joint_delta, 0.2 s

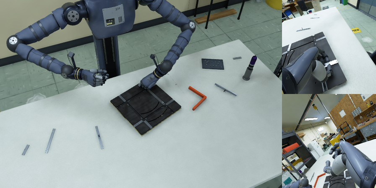R joints 17 79 -44 126 55 18 81, 450 -161 338, 12 98 -14, 95 -7 30, 13, tips 17 27 106, 17 67 108, 7 44 74, -10 41 66, -21 39 60. L joints 38 45 -74 103 87 -53 -28, 339 90 22, -38 -5 -92, -23 97 5, 2, tips 18 -35 106, 19 -59 107, 6 -45 63, -10 -43 56, -22 -42 51. Torso joints 736. Base. Camera 1427 -424 1369, -58 27 -77, 41 91 0

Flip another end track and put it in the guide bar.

R500500500501501500499501t500501500m500500500r500500500l500500500 L503489498478518481488498t500496498i500503498m500501500r500500501l501501500 B500500500
